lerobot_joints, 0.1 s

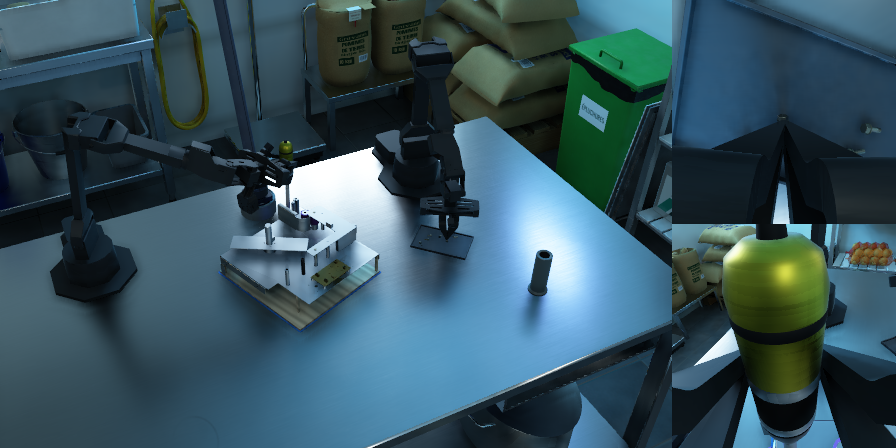R joints 64 7 104 81 47 80, 151 42 240, -38 86 -35, 92 40 0, 34. L joints 14 2 130 0 48 163, 346 401 20, 0 0 -100, -51 -86 -1, 0. Camera 1635 -504 1308, -71 32 -63, 42 91 -1
{"right_j1.pos": 63.5, "right_j2.pos": 7.1, "right_j3.pos": 103.8, "right_j4.pos": 81.2, "right_j5.pos": 46.8, "right_j6.pos": 80.2, "right_grip.pos": 52, "left_j1.pos": 13.7, "left_j2.pos": 2.3, "left_j3.pos": 129.9, "left_j4.pos": -0.4, "left_j5.pos": 47.6, "left_j6.pos": 162.9, "left_grip.pos": 0}

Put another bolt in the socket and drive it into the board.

{"right_j1.pos": 63.5, "right_j2.pos": 7.1, "right_j3.pos": 103.8, "right_j4.pos": 81.2, "right_j5.pos": 46.8, "right_j6.pos": 80.2, "right_grip.pos": 44, "left_j1.pos": 13.9, "left_j2.pos": 3.2, "left_j3.pos": 128.8, "left_j4.pos": -0.4, "left_j5.pos": 47.8, "left_j6.pos": 163.1, "left_grip.pos": 0}
